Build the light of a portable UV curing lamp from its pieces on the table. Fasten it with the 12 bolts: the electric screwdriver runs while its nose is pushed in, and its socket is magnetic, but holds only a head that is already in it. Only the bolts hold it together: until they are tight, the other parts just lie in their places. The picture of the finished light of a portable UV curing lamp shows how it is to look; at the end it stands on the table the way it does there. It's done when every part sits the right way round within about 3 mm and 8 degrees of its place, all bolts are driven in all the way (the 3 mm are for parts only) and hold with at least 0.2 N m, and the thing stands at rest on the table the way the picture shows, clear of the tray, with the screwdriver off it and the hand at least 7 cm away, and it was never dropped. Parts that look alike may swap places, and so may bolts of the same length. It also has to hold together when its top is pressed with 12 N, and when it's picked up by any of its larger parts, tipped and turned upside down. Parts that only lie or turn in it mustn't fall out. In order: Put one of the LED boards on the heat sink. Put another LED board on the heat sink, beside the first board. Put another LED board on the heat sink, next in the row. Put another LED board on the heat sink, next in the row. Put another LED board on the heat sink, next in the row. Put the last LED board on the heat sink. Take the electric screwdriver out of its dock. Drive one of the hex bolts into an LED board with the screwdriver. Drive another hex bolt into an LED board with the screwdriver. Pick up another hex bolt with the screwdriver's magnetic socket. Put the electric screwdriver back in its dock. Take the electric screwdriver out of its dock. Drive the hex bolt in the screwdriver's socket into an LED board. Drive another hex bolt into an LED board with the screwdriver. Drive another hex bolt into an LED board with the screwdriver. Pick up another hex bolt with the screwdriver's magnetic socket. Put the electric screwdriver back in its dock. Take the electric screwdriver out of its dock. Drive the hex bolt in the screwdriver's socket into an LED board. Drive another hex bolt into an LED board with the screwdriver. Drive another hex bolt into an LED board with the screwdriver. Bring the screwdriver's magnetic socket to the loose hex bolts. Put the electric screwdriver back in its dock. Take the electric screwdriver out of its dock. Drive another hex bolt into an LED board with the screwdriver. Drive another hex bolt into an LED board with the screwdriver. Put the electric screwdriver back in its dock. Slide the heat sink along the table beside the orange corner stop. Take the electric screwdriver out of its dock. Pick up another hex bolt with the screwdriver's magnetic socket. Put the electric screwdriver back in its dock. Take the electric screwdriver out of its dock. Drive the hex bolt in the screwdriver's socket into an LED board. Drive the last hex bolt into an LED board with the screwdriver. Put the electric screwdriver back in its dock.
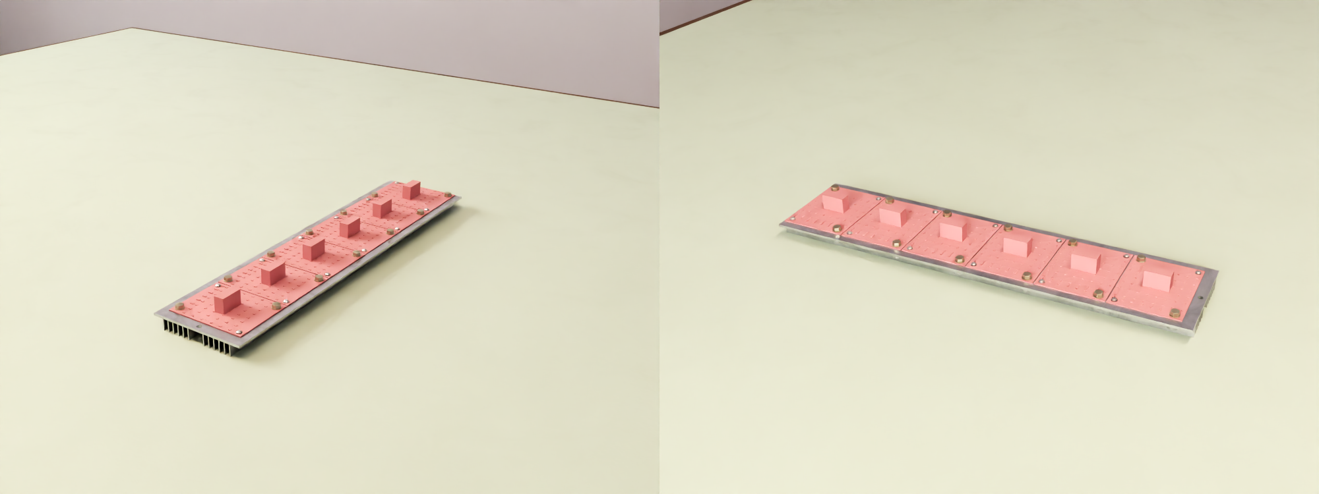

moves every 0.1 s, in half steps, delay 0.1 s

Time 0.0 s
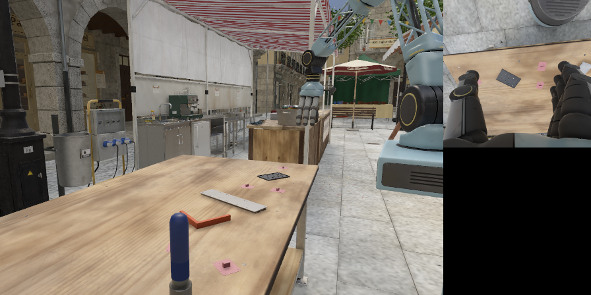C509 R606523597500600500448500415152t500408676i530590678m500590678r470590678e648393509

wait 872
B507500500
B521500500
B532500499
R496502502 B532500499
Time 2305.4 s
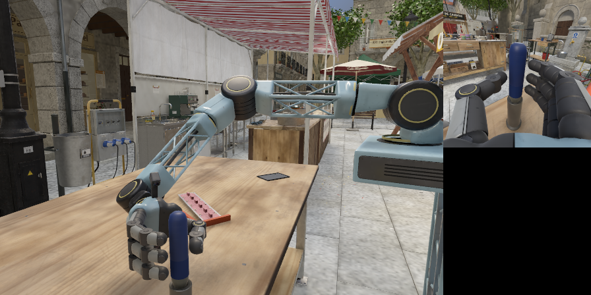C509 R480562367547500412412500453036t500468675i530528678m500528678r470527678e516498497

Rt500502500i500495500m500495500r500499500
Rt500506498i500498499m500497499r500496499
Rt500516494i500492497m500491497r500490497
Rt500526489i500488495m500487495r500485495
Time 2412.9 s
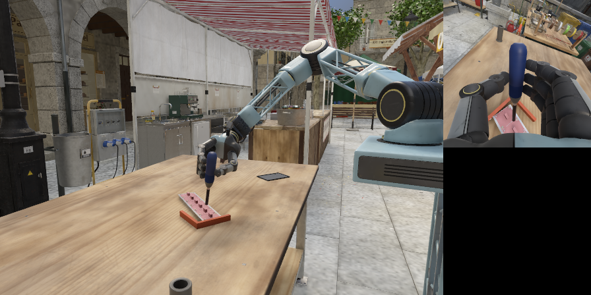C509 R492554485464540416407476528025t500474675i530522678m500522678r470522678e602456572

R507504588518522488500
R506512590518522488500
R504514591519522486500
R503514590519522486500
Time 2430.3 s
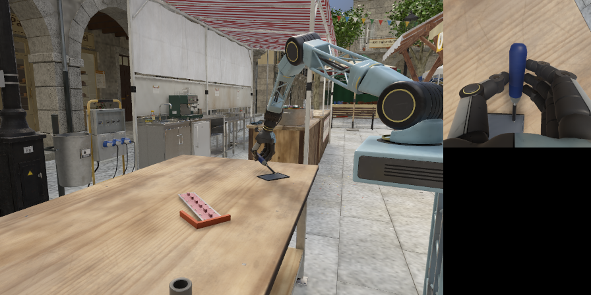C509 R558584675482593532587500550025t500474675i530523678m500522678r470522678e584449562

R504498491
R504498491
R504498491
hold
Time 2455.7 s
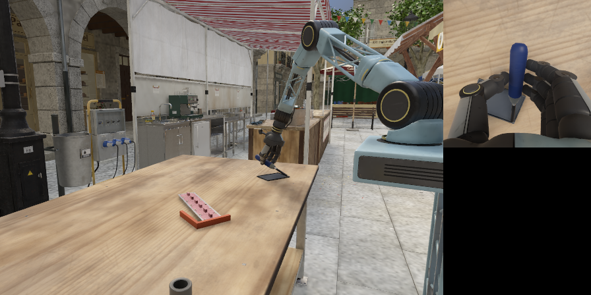C509 R563584656473593524565499576025t500474675i530523678m500522678r470521678e600437561

R506502494
hold
hold
hold
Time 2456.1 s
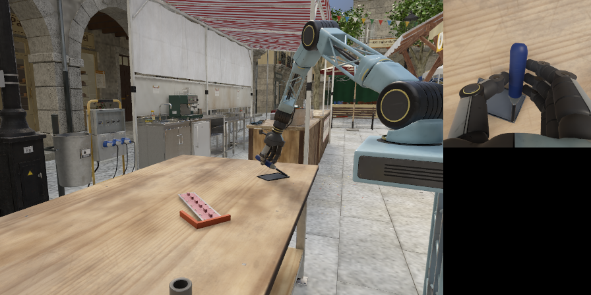C509 R563585655473593524566499575025t500474675i530523678m500522678r470521678e600436561

hold
hold
Rr500486495
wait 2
R504502498
R503500499
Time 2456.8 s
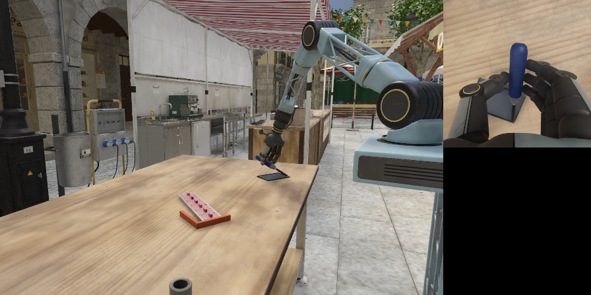C509 R563585655473593524566499575025t500474675i530523678m500522678r470521678e600436561

R502498501
R497494505
R490490508
R484484513
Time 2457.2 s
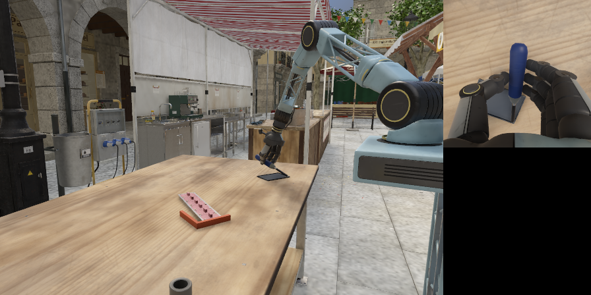C509 R563584656473593524566500575025t500474675i530523678m500522678r470522678e599437561

R482482517
R487486513
R491492506
hold
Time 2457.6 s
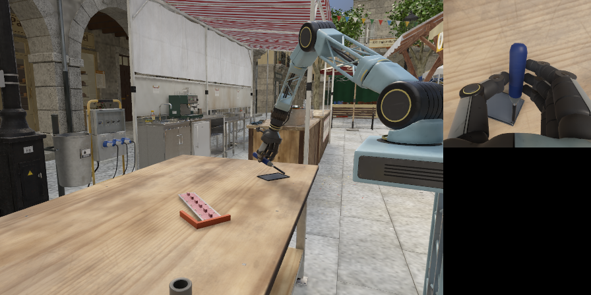C509 R560581659473593524565499576025t500474675i530523678m500522678r470522678e597437561

hold
hold
hold
hold
hold
hold
hold
hold
hold
hold
hold
hold
hold
hold
hold
Rm500485494
hold
hold
hold
hold
hold
hold
hold
hold
hold
hold
hold
hold
hold
hold
hold
hold
hold
hold
hold
hold
hold
hold
hold
hold
hold
hold
hold
hold
hold
hold
hold
hold
hold
hold
hold
hold
hold
hold
Rm500485495
hold
hold
hold
hold
Rt500525490
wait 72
Ri500485495
R498498496500498500500
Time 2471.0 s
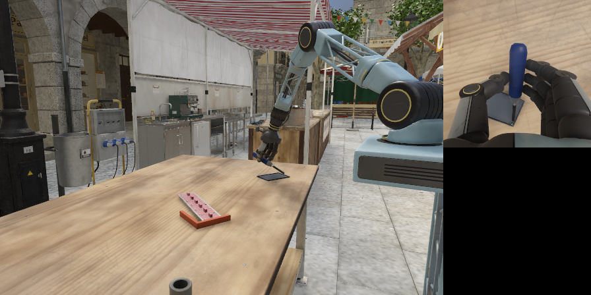C509 R559581659473593524565499576025t500474675i530523678m500522678r470522678e597438561

R495498489500492500500
R490498479500484500500
R486500467500474500500
R483500457500466500500
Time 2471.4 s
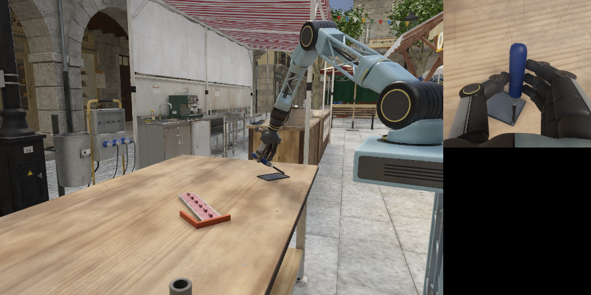C509 R557581656471593522559499581025t500474675i530523678m500522678r470522678e598437561

R483498453500464500500
R484498451500464500500
R489500455499468502500
R493504464499474502500
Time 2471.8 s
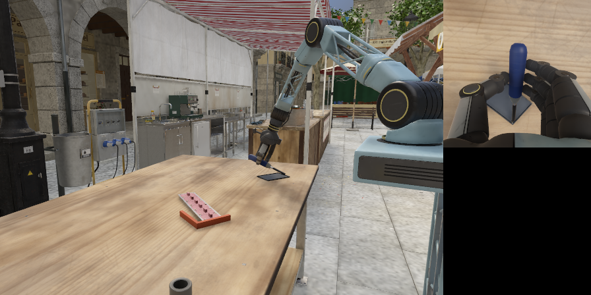C509 R554582646466593514535498594025t500474675i530523678m500522678r470522678e603434561

R502508479497486501500
R507510490
R509508497
R508504498500500500500
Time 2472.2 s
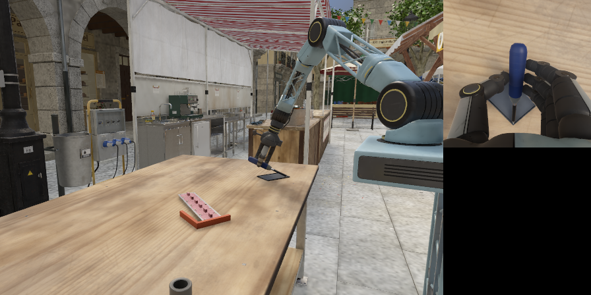C509 R554584642465593510527499596025t500474675i530523678m500522678r470522678e607434562

R507500497
R505502496
R507502497
R509504497
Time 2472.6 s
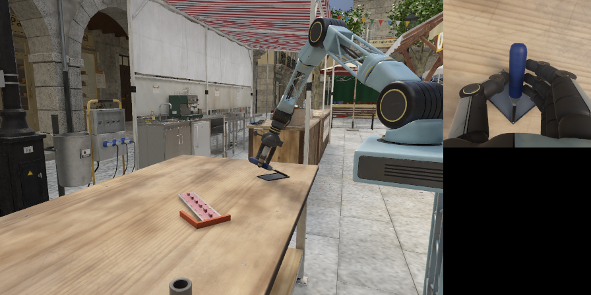C509 R555584642465593510527499596025t500474675i530523678m500522678r470522678e607434562

R509504497
R509502497
R509502497
hold
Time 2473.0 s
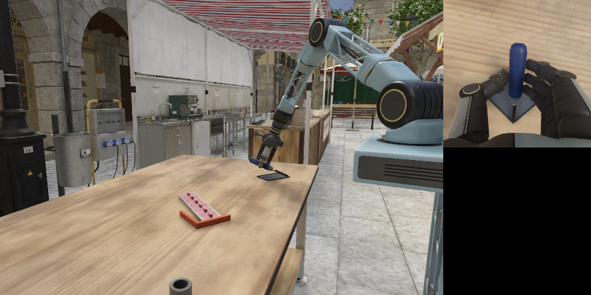C509 R556585641465593510526499596025t500474675i530523678m500522678r470522678e608434562

hold
hold
hold
Ri500484494
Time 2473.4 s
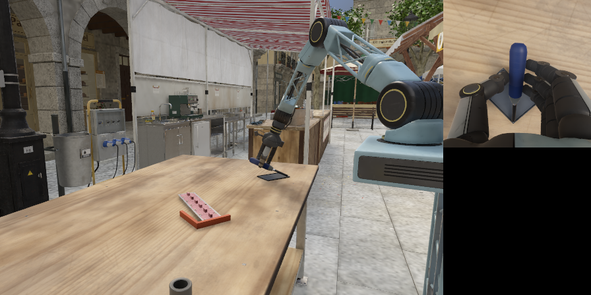C509 R556585641465593510526499596025t500474675i530523678m500522678r470522678e608434562

hold
hold
hold
hold
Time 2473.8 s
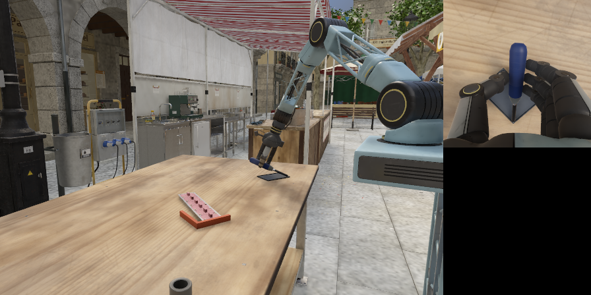C509 R556585641465593510527499596025t500474675i530523678m500522678r470522678e608434562

hold
R504502498r500486496
R500500500
R494494501
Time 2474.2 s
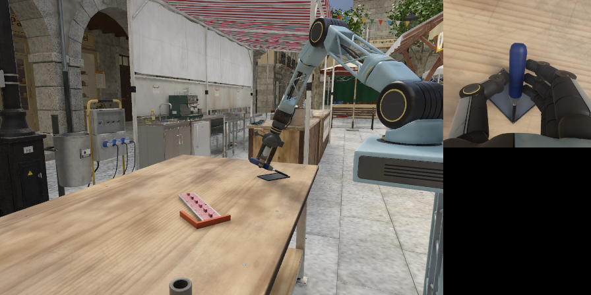C509 R556585641465593510527499596025t500474675i530523678m500522678r470522678e608434562

R489488505
R480484508r500486495
R476484508
R480488506i500485495
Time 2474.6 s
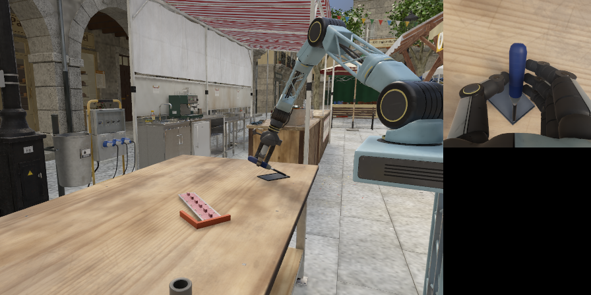C509 R552582643465593510527500596025t500474675i530522678m500522678r470522679e606434562

R489492502
R494496501
hold
hold
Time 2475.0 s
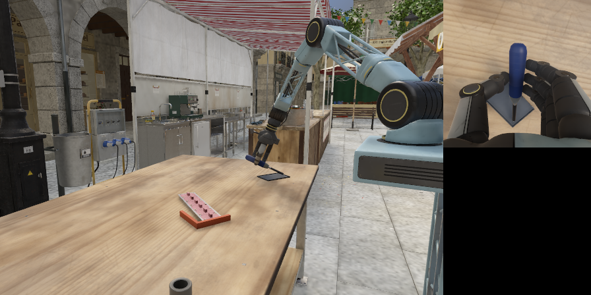C509 R550581643465593510527499596025t500474675i530522678m500522678r470522678e604434561

hold
hold
hold
Rr500485495
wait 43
Rr500485494
hold
hold
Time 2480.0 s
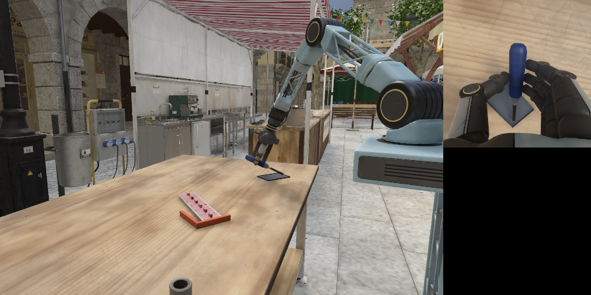C509 R550581643465593510527499596025t500474675i530522678m500522678r470522678e604434561

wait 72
Ri500486495
hold
hold
hold
hold
hold
hold
hold
hold
hold
hold
hold
hold
hold
hold
hold
hold
hold
hold
hold
hold
hold
hold
hold
hold
hold
hold
hold
hold
hold
hold
hold
hold
hold
hold
hold
hold
hold
hold
hold
hold
hold
hold
hold
hold
Rr500484494
hold
hold
hold
hold
hold
hold
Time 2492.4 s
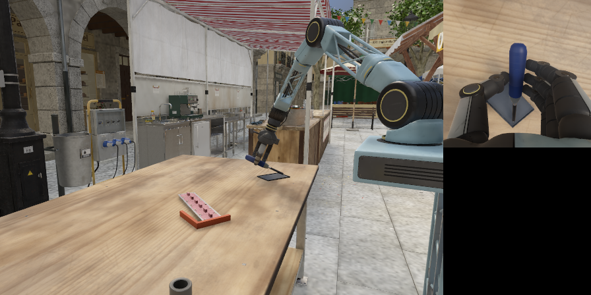C509 R550581643465593510527499596025t500474675i530522678m500522678r470522678e604434561

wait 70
R501496498
hold
R496490495500498500500
R488480490500496500500
R473466480499494502500
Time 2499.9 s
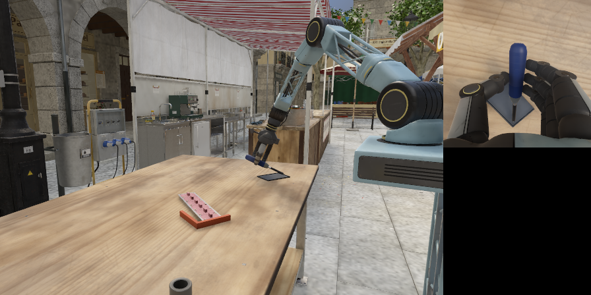C509 R550581643465593510526499596025t500474675i530522678m500522678r470522678e604434561

R454452465501488503500
R439450450501482506500
R427458436502474508500
R424472426501470510500
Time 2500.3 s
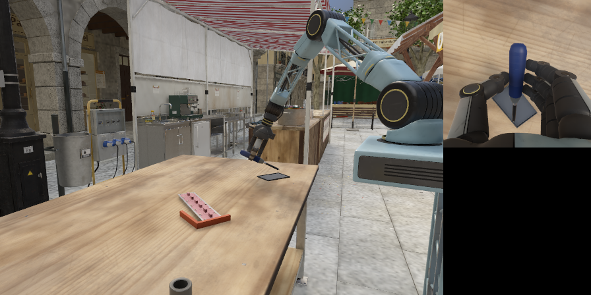C509 R541572636462592507518499598025t500474675i530522678m500522678r470522678e603428556

R428482417501466510500
R430484413500462512500
R432486414497460512500
R433488413497460512500
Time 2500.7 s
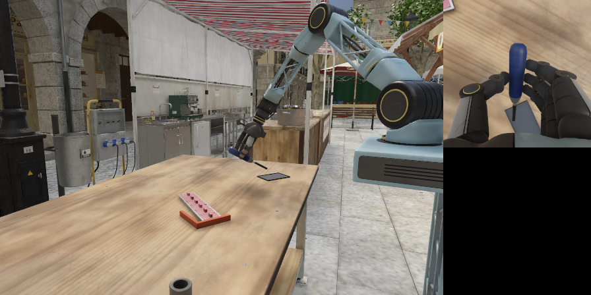C509 R524568618454589498493499600025t500474675i530522678m500522678r470522678e605425554

R433488408496458514500
R437484411494456513500
R438484419491456513500
R438484423490458515500
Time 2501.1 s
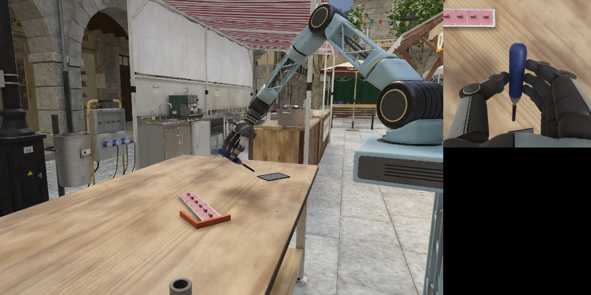C509 R510565599450584481463499593025t500474675i530522678m500522678r470522678e605426555

R444482425489462517500
R452476428486468522500
R459470435482476524500
R466470442476482525500
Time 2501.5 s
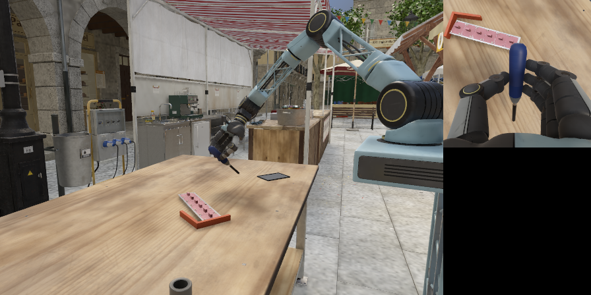C509 R498561582448576460438499579025t500474675i530522678m500522678r470522678e604432559

R470476447474484526500
R473480451472486527500
R475482457472488527500
R477482459472488527500
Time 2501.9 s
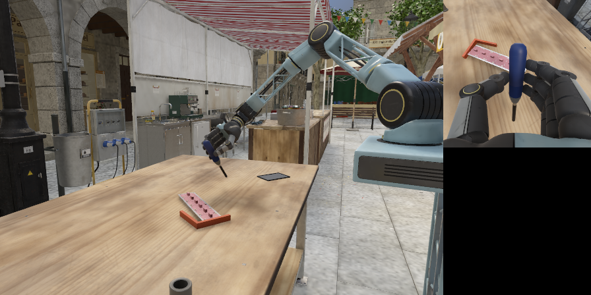C509 R490555569442557442429500570025t500474675i530522678m500522678r470522678e609442567

R476484460472488525500
R472486462470486523500
R471488464470486523500
R470494466471488522500
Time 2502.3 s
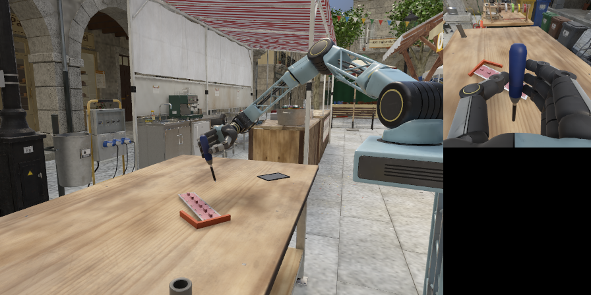C509 R485551560440533427422500563025t500474675i530522678m500522678r470522678e611458575

R469500467473490518500
R470512469477492516500
R477522470482494512500
R483528475487496508500
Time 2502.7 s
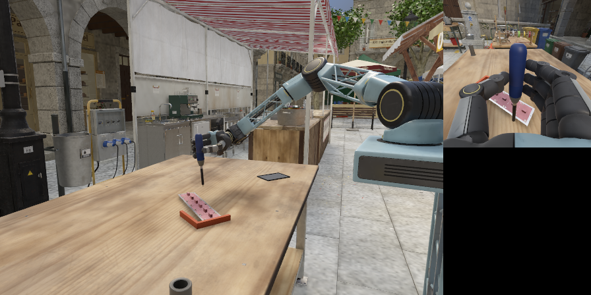C509 R478551553444511418418500557025t500474675i530522678m500522678r470522678e606476580

R489526481492496504500
R492522487496498502500
R496512492499500502500
R501504496
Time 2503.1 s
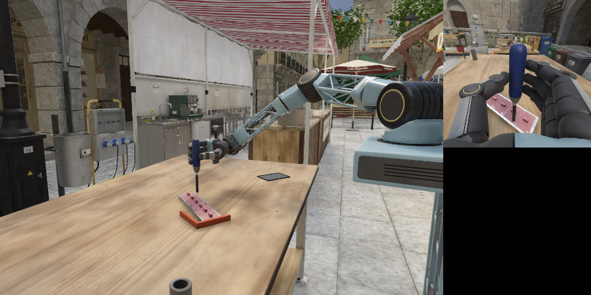C509 R475557548446503416416500554025t500474675i530522678m500522678r470522678e602486581

hold
hold
hold
hold
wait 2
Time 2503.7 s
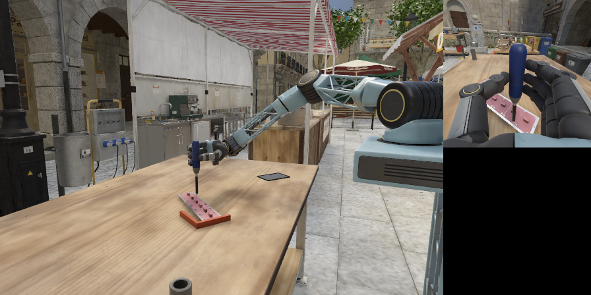C509 R475557548446503416416500554025t500474675i530522678m500522678r470522678e602486581

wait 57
Rm500485494
hold
hold
hold
hold
hold
hold
hold
hold
hold
hold
hold
hold
hold
Rm500485495
hold
hold
hold
hold
hold
hold
hold
hold
hold
hold
hold
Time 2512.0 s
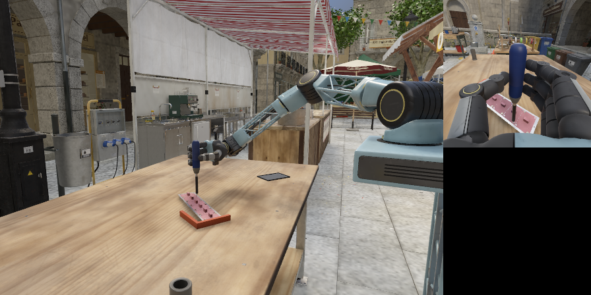C509 R475557548446503416416500554025t500474675i530522678m500522678r470522678e602486581

hold
hold
hold
hold
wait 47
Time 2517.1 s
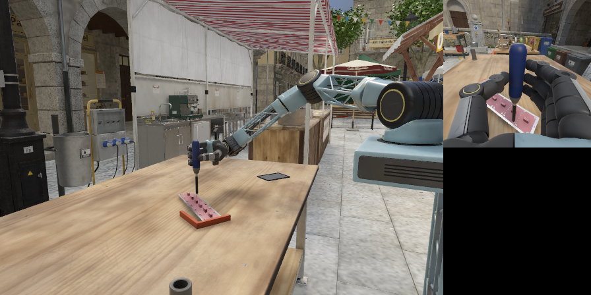C509 R475557548446503416416500554025t500474675i530522678m500522678r470522678e602486581

hold
hold
hold
hold
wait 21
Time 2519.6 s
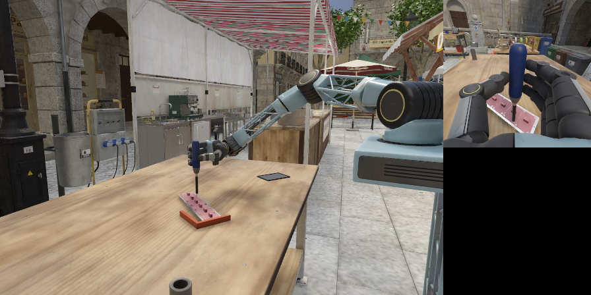C509 R475557548446503416416500554025t500474675i530522678m500522678r470522678e602486581

hold
hold
hold
hold
hold
hold
Rm500486495
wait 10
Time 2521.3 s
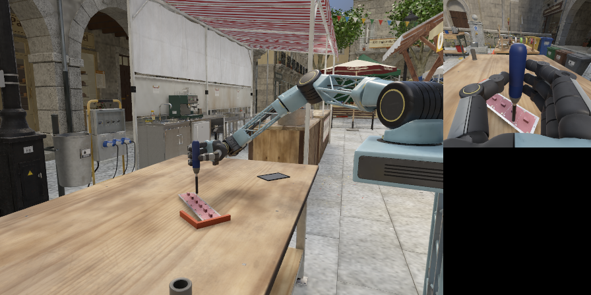C509 R475557548446503416416500554025t500474675i530522678m500522678r470522678e602486581

hold
hold
hold
hold
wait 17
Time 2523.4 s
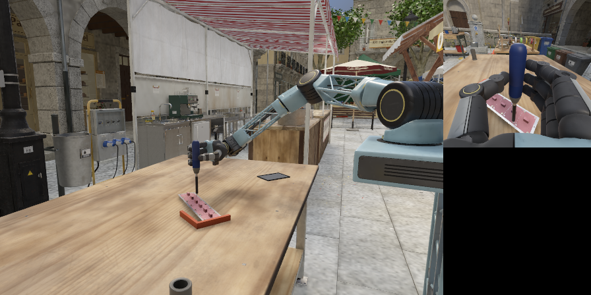C509 R475557548446503416416500554025t500474675i530522678m500522678r470522678e602486581

hold
hold
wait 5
R500502500
R500504500
